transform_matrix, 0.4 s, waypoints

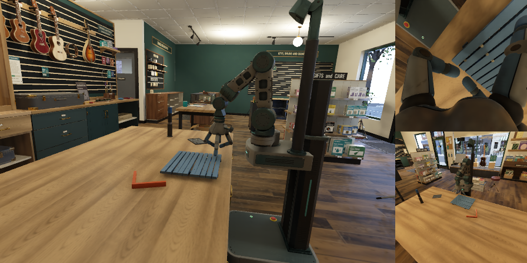R 336 96 55, 0 0 -100, 100 -3 0, 14, tips 0 -16 127, 124 0 138, 0 16 127, -124 0 138. Base. Camera 289 1224 398, 14 -97 -21, -99 -15 4
matrix: 0.028 1.000 0.003 0.336 1.000 -0.028 -0.005 0.096 -0.004 0.003 -1.000 0.055; gripper: 0.014; thumb: 0.000 -0.016 0.127; index: 0.124 0.000 0.138; middle: 0.000 0.016 0.127; ring: -0.124 0.000 0.138
base: 0.000 0.000 0.000

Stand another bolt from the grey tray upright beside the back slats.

matrix: 0.028 1.000 0.003 0.336 1.000 -0.028 -0.005 0.096 -0.005 0.003 -1.000 0.136; gripper: 0.013; index: 0.123 0.000 0.139; ring: -0.124 0.000 0.139
